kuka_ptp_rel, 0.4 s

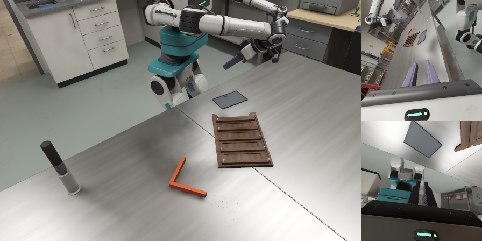R joints 97 27 -110 66 -45 113 43, 391 -187 199, -73 6 -68, -6 -100 -3, 14. L joints 31 70 -46 82 -36 72 -141, 439 282 124, 10 -91 -41, -77 19 -61, 27. Torso joints 342. Base. Camera 798 -1084 703, -48 61 -64, 82 56 -8

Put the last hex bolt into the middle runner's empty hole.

R: PTP_REL {A1 -3.80, A2 -12.05, A3 -5.93, A4 -3.01, A5 -4.73, A6 -3.73, A7 -11.13}
L: PTP_REL {A1 0.05, A2 0.17, A3 0.05, A4 0.25, A5 0.04, A6 -0.06, A7 0.18}
SET_torso({t1 -1.3})
